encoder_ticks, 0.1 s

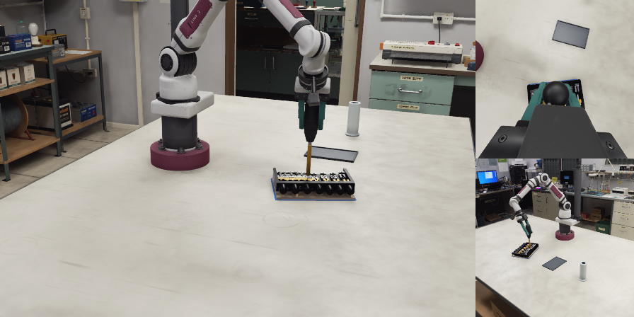R joints 20 34 95 3 82 -156, 384 -31 159, -8 46 -88, 98 18 0, 36. Camera 661 -1350 532, -32 89 -33, 94 34 1
2272,2430,3125,2081,2978,270,36

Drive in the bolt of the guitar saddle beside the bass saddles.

2271,2431,3129,2085,2968,271,0
